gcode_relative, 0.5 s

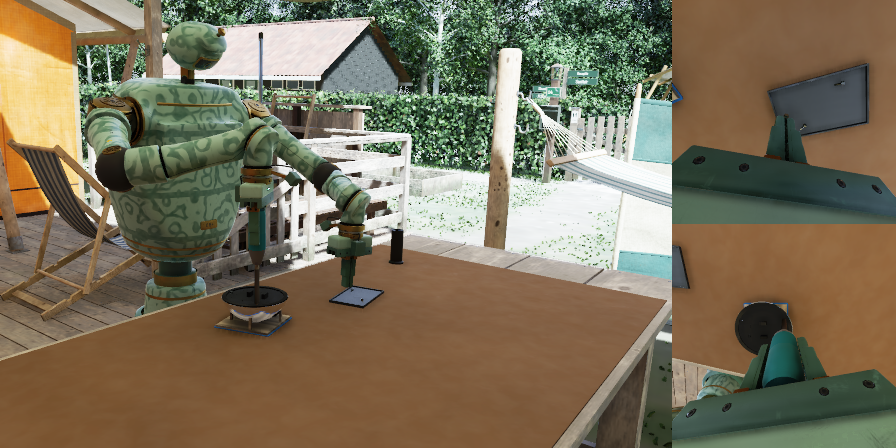R 531 -191 218, 0 0 -100, 51 -86 0, 37. L 556 108 56, -1 -6 -100, 28 96 -6, 2. Base. Camera 1463 -1126 522, -60 78 -20, 79 61 3

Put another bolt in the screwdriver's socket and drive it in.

T1 G91 G1 X0.5 Y-0.2 Z-0.2 A0.0 B0.0 C0.0 S27.5
T2 G91 G1 X-31.4 Y-40.7 Z30.8 A-5.1 B9.4 C33.7 S0.3
